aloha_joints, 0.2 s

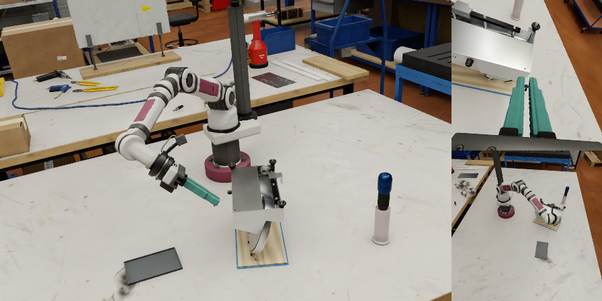R joints 44 54 57 14 106 13, 473 -206 212, 37 67 -64, 93 -29 23, 6. Camera 1382 -471 818, -85 29 -45, 37 92 -10
[0.769, 0.946, 0.992, 0.250, 1.853, 0.230, 0.08]

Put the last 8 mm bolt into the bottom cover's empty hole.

[0.782, 0.942, 1.032, 0.368, 1.923, 0.213, 0.00]
